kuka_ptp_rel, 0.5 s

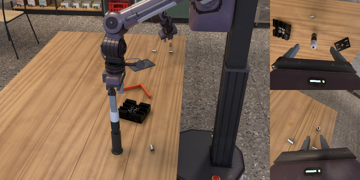R joints 89 48 -148 118 -79 -38 53, 261 -427 84, 0 -65 -76, -88 -36 31, 34. L joints -10 118 -17 95 -59 25 100, 378 559 262, 0 0 -100, 0 100 0, 110. Torso joints 794. Base. Camera 145 1476 896, 15 -83 -53, -99 -16 -3

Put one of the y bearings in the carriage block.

R: PTP_REL {A1 -10.07, A2 -0.07, A3 2.21, A4 -9.03, A5 1.66, A6 -5.58, A7 23.11}
L: PTP_REL {A1 -0.49, A2 -0.35, A3 0.12, A4 -0.09, A5 0.31, A6 -0.37, A7 0.05}
SET_torso({t1 3.9})
